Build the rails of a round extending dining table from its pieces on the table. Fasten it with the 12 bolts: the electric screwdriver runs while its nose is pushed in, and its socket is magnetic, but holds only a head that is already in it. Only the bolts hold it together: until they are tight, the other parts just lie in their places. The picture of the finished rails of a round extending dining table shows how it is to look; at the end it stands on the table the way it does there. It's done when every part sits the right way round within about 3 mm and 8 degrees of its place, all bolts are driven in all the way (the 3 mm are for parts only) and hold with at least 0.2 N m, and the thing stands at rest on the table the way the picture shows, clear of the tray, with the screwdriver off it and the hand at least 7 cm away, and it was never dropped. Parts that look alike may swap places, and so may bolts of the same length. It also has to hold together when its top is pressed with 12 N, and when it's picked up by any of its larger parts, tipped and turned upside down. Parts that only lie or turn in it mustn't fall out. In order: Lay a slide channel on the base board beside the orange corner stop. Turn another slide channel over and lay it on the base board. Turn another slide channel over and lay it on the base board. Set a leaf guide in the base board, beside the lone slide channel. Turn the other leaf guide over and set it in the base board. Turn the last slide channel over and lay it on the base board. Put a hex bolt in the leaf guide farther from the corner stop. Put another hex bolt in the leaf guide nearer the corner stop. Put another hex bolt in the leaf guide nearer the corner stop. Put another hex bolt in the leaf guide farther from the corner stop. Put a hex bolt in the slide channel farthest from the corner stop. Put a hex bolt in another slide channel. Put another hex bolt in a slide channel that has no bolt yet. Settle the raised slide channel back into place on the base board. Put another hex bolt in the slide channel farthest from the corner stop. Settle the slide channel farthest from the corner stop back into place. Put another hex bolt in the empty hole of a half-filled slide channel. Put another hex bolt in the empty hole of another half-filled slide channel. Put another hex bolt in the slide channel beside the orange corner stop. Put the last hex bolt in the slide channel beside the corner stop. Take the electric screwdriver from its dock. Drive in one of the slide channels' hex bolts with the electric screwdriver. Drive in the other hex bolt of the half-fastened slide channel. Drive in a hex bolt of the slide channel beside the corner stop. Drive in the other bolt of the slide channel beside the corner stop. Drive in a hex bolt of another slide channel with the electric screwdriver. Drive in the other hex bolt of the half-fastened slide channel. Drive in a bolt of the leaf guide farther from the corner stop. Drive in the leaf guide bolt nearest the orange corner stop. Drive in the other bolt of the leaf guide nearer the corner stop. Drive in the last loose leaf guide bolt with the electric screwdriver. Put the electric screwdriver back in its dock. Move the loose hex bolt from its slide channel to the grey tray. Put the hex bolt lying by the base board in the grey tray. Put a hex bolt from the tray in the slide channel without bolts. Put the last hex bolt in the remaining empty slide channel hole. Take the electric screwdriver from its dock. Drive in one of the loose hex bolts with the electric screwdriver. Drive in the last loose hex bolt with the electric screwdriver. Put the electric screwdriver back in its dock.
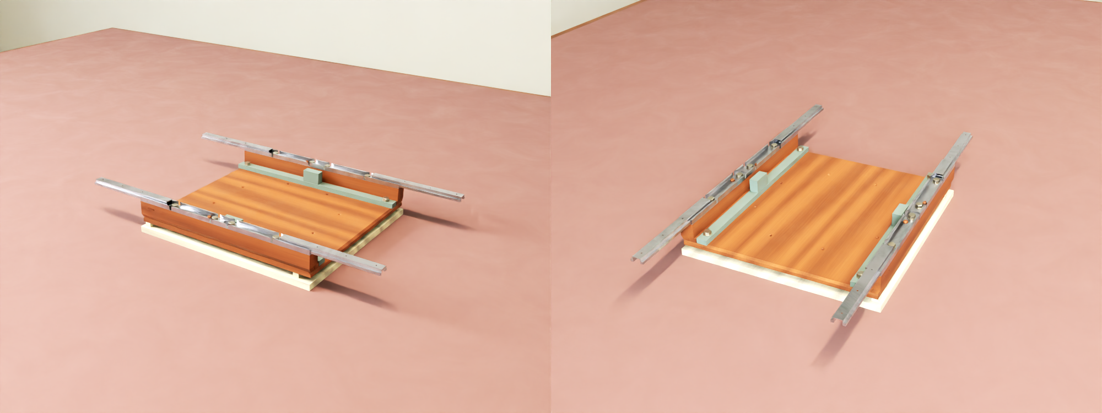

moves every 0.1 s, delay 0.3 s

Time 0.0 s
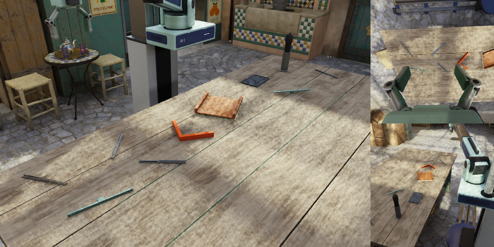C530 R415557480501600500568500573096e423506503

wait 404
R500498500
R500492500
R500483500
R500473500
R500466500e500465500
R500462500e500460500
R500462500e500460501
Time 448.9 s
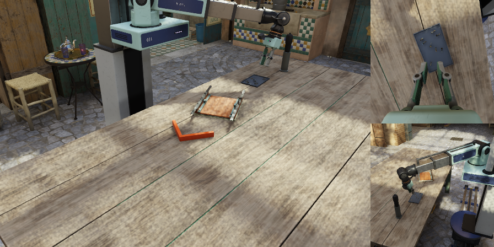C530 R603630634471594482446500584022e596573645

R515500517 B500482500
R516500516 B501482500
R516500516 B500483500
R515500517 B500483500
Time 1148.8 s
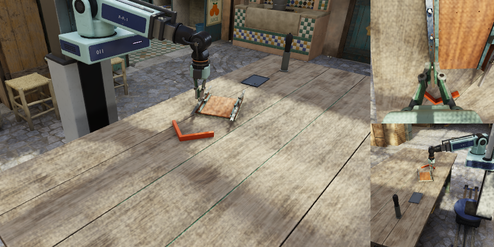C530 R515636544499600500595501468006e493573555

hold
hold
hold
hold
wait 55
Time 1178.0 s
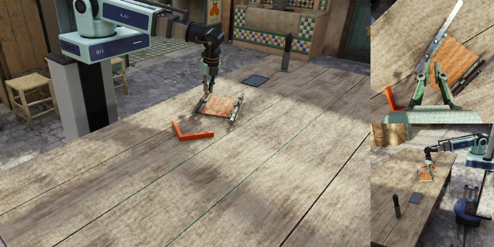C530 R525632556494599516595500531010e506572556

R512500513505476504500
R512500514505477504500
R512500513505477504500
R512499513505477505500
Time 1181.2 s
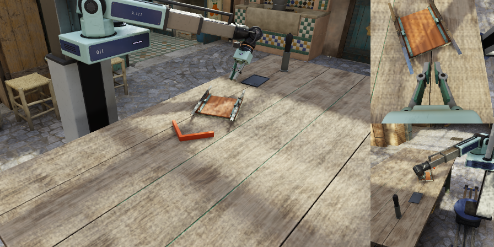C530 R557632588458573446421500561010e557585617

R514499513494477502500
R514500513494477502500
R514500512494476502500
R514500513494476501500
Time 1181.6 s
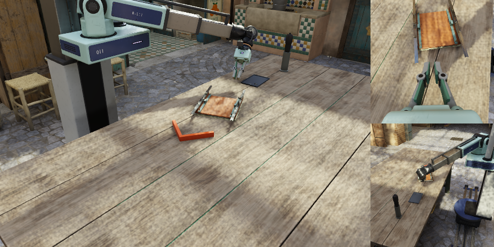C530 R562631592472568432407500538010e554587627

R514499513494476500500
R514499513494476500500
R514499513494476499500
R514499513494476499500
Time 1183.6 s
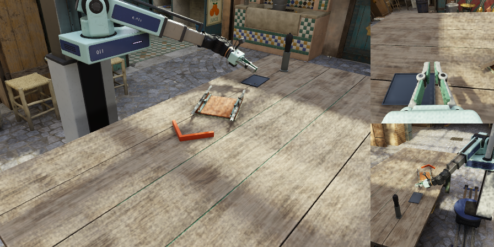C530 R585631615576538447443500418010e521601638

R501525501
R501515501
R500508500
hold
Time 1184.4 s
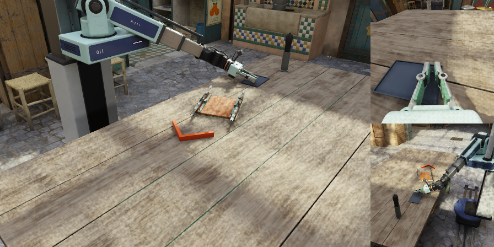C530 R588645617584534458455500411010e519615635

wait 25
R500503500500499500500
R501505501
R501507501
R501507501
R500506500
R500505500
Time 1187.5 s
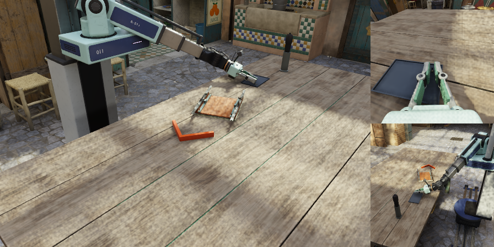C530 R588646617584535458455500411010e519615635

hold
R500502500
hold
hold
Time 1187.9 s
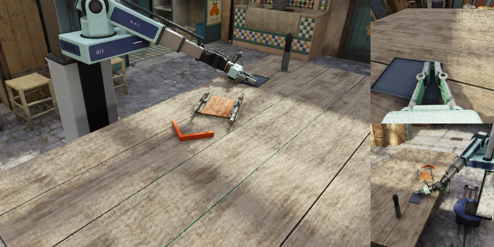C530 R588648617584535458455500410010e519617635

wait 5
R500500500500499500496
hold
hold
hold
hold
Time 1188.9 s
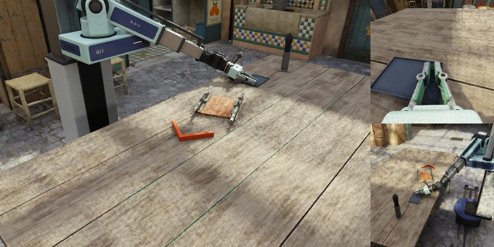C530 R588649617584534459456500410007e519617635

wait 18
R500497500
R500487500
R498474498500502501500
R493459493501504503500
R486453487503508505500
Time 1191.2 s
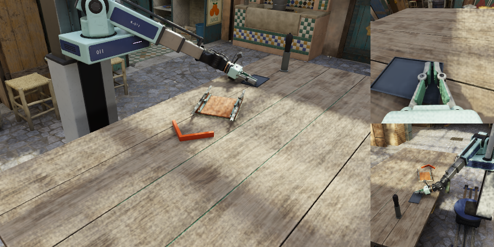C530 R588648617584535459456500410006e519617635

R479460479505512508500
R473474474507516511500
R470489471509518513500
R468497470510518513500
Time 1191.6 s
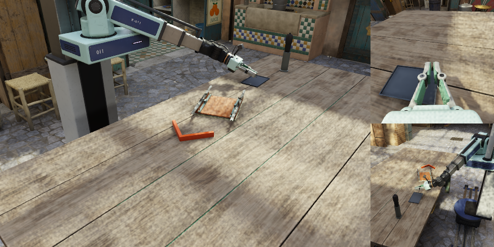C530 R585636615581538455451500413006e518606634

R468500470510518512500
R468502470510518511500
R469501470511519511500
R469501470512519510500
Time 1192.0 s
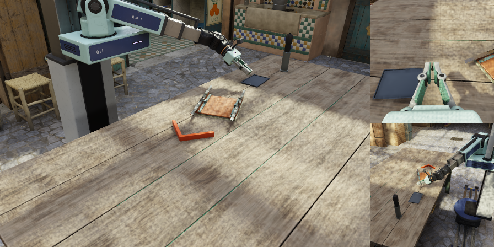C530 R575631605565553446435501424006e516594631

R468501470512519510500
R468501470513519509500
R468502471513518509500
R468502471514519508500
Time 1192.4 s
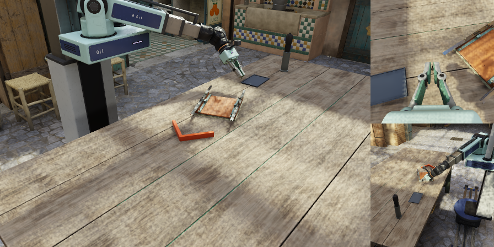C530 R565632596546567442421501439006e516587625

R469501471514518507500
R469501471514519506500
R469501470514518505500
R468500470515519505500
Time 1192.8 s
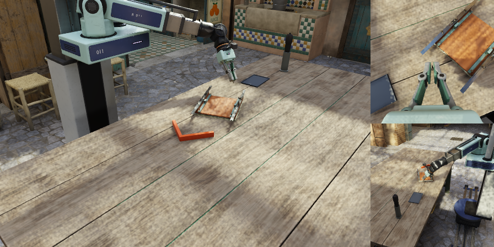C530 R554632586527580446410501457006e516581615

R468500471515518504500
R469500471515519503500
R469501472515518502500
R469501472515519502500
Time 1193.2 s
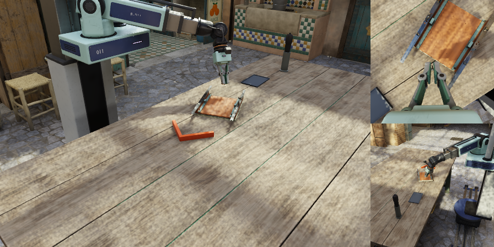C530 R544632576511589456403501477006e514577603

R469500472516518501500
R470500471516518500500
R470500471515518499500
R470500472515518498500
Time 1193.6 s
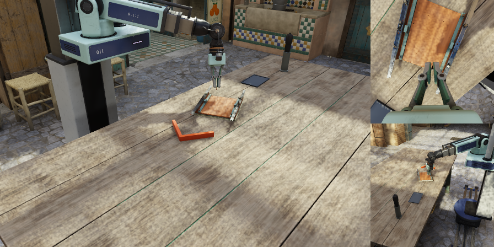C530 R534633567501596471400501498006e510574589

R472500475514517498500
R475501478512515498500
R481506482509512498500
R486510487506508498500
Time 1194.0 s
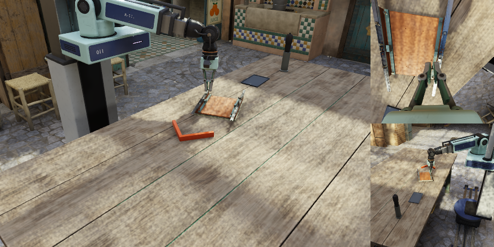C530 R523632557499600491402500521006e500571569

R492514493503505499500
R497513497
hold
R500505500
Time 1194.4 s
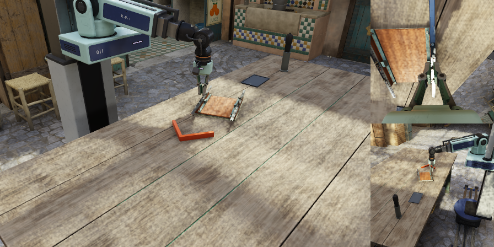C530 R517635552500600500405500532006e495573561

hold
hold
hold
hold
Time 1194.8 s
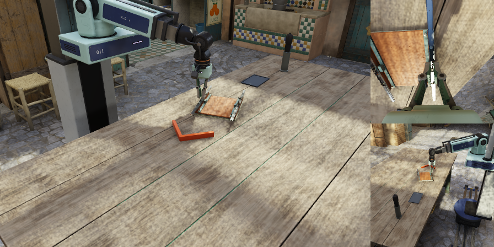C530 R517637552500600500406500533006e495575561

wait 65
R501501501
R501502501
R501503501
hold
hold
hold
hold
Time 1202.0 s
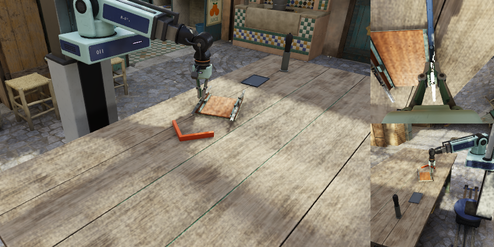C530 R517638552500600500406500533006e495575561

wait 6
R500501500
R500502500
R500504500
R500504500
R500504500
R500504500
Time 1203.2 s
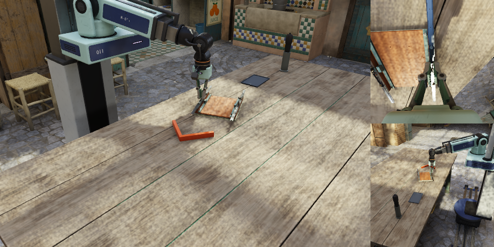C530 R517639552500600500406500533006e495576561

hold
hold
hold
hold
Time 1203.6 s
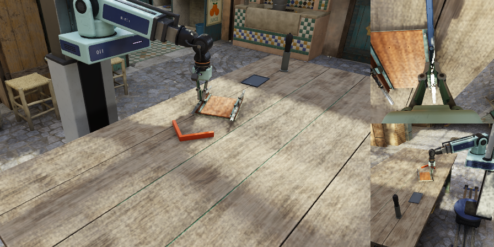C530 R517640552500600500406500533006e495577561

hold
hold
hold
hold
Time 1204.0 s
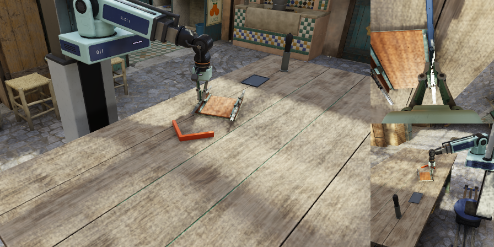C530 R517640552500600500406500533006e495577561

hold
R500500500501499500500
R500500500501497500500
R500500500501494500500
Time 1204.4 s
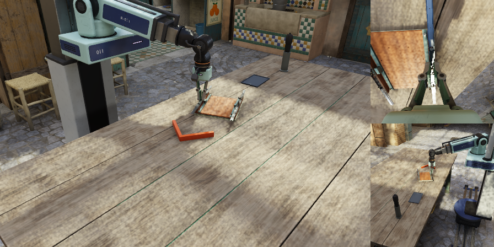C530 R517640552500600500406500533006e495577561

R500501500
R500502500
hold
hold
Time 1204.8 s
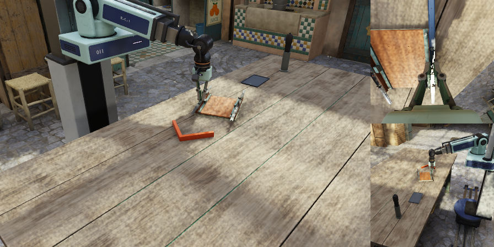C530 R517640552500600500404500529006e495577561

hold
hold
hold
hold
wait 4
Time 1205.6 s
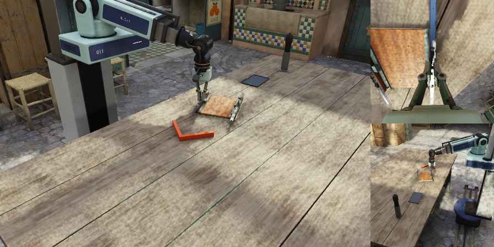C530 R517641552500600500404500528006e495577561

hold
R500500501500500500504
hold
hold
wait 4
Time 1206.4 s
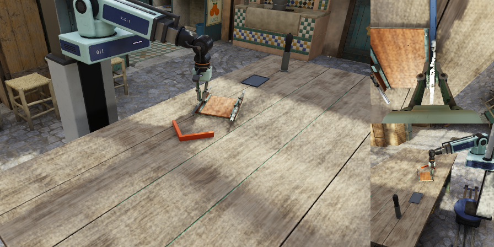C530 R517641552500600500404500528010e495577561

hold
hold
hold
hold
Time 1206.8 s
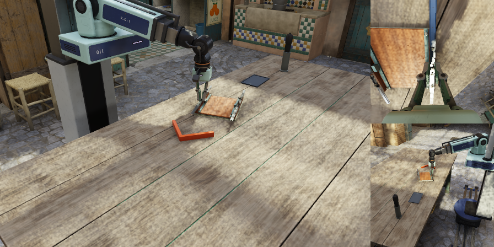C530 R517641552500600500404500528010e495577561

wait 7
R500499500
R500497500
R500495500
R500494500
R500495500500500500507
hold
R500498500
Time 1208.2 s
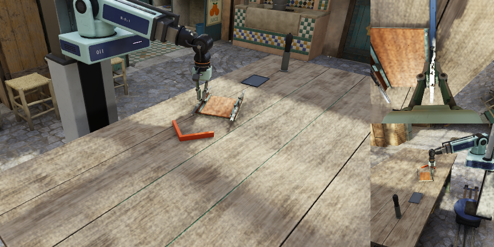C530 R517640552500600500404500528010e495577561

hold
hold
hold
hold
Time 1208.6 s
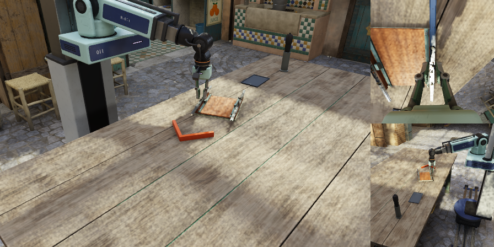C530 R517639552500600500404500528017e495576561

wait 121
R500499500
R500491500
R500479500
R501462501
R503448503499501500500
R507439506499503500500
R511436511500505500500
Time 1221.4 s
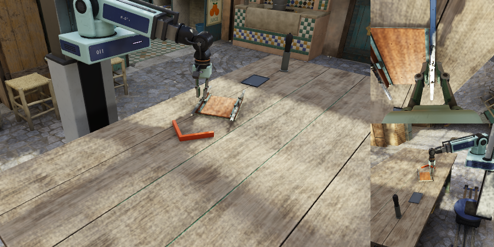C530 R517636552500600500404500528017e495574561

R517438516500507500500
R523442522500509500540
R530449529500512500540
R536456535500514500540
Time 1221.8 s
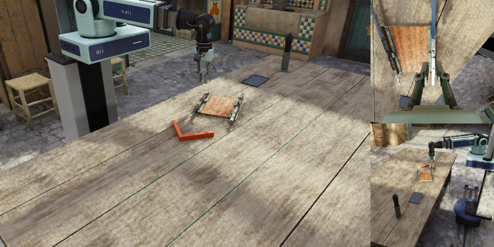C530 R519618554500600500405500530017e496559563

R542466539500516500540
R546475543500518500522
R549484545501519500500
R549490547501519500500
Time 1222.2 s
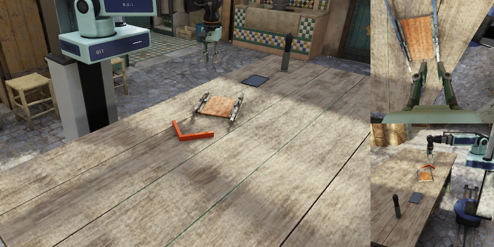C530 R528600562500600499409500541038e504545569

R549495547501519499500
R549498547500519499500
R550500547500519499500
R550501547501519500500
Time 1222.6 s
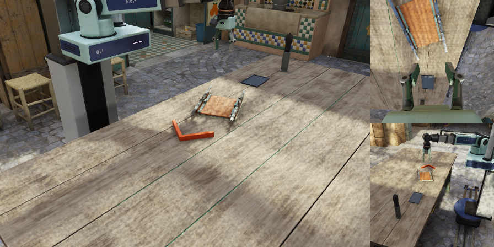C530 R545593578500600500421500561060e523538584

R550501547501519500500
R550500547501520500500
R550500547500520499500
R550499546500519499500
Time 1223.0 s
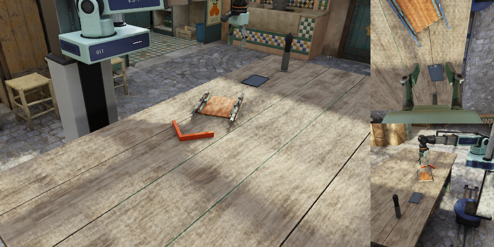C530 R559593592500600499434501575060e535538593

R550500546500519499500
R550500546501519500500
R550500547501519500500
R549500547501519500500
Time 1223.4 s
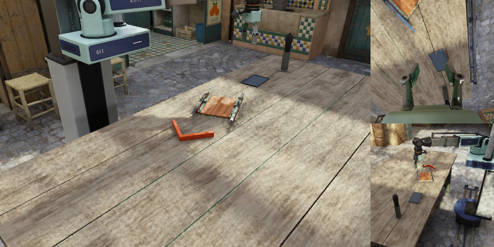C530 R576593607500600499452501588060e552538606

R549500547500519499500
R549500547500519499500
R550500547500519499500
R550500547500520500500
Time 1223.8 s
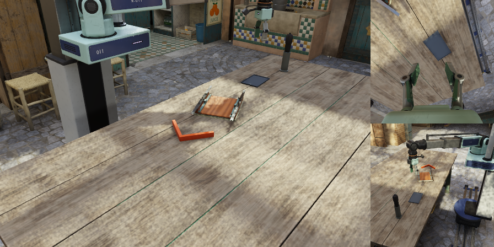C530 R592593622500600500473500596060e569538620

R549500547500520500500
R549500547501519499500
R549500546501519499500
R549500546501519499500
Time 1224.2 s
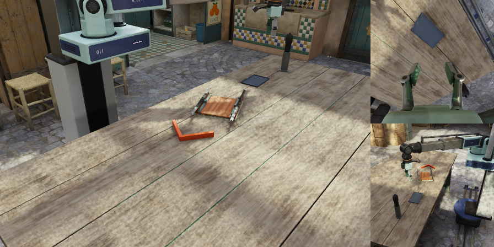C530 R611593640500600499498501600060e589537637

R547500544500518500500
R543500541500517500500
R536499535500514500500
R530500529500512499500
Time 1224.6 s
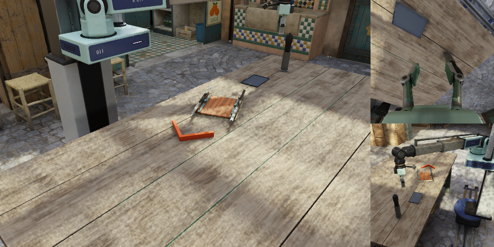C530 R625593653500600500517500599060e601537647

R523500522500509499500
R517500516500506499500
R510500509500504500500
hold
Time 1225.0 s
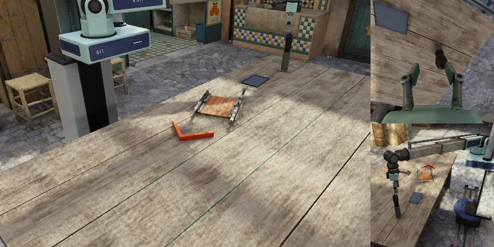C530 R638593665500600499534501594060e615537659

hold
hold
hold
hold
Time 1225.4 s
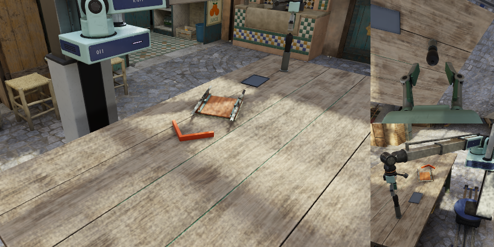C530 R642593669500600499540501592060e619537663

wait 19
R500501500
R500509501
R500519501
R500530501
R500535501
R500535500
R500532500
